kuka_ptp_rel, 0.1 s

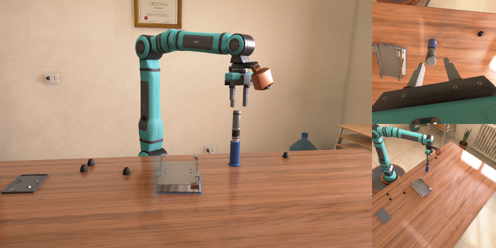R joints -9 -7 101 0 83 19, 590 81 251, 3 -1 -100, 17 99 0, 48. Base. Camera 1427 -802 418, -78 58 -21, 59 80 2

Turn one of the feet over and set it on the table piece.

PTP_REL {A1 -3.00, A2 0.21, A3 0.86, A4 -3.32, A5 -2.91, A6 9.52}
